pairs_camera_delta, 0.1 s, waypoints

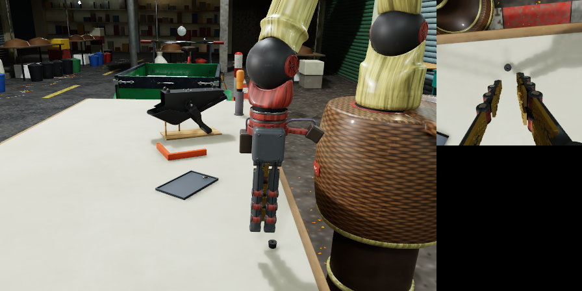R 81 131 667, -2 95 32, -6 32 -95, 28. Base. Camera 400, 1 -95 -31

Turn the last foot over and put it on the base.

position x=+6 y=+5 z=+2 rotation rx=+0.2 ry=+0.0 rz=+0.1 grip=+3 | base forward=+0 left=+0 turn_left=+0.0
